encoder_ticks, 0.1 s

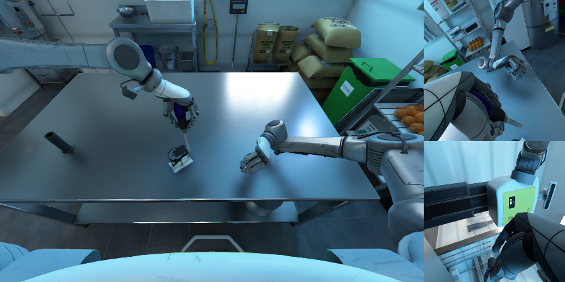R joints 51 51 -88 83 -18 90 16, 408 -111 110, -35 82 -46, -77 3 64, 3, tips 17 37 122, 19 65 123, 7 47 80, -11 43 71. L joints 89 68 -89 111 -62 45 154, 493 97 266, -11 2 -99, -23 97 5, 21, tips 16 -33 132, 26 -70 134, 7 -70 133, -11 -46 60. Torso joints 710. Base. Head 0 52. Camera 131 0 641, 61 0 -79, 0 -100 0
2627,2625,1046,2989,1846,3069,2226,3,17,37,122,19,65,123,7,47,80,-11,43,71,3056,2816,1031,3308,1342,2558,3800,21,16,-33,132,26,-70,134,7,-70,133,-11,-46,60,710,0,0,2048,2048,2640

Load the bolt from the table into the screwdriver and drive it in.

2617,2676,1033,3025,1863,3034,2295,3,18,37,122,19,65,123,7,47,80,-11,43,72,3064,2883,1004,3353,1260,2533,3845,6,8,-62,120,23,-54,127,7,-58,128,-11,-46,60,710,0,0,2048,2048,2640
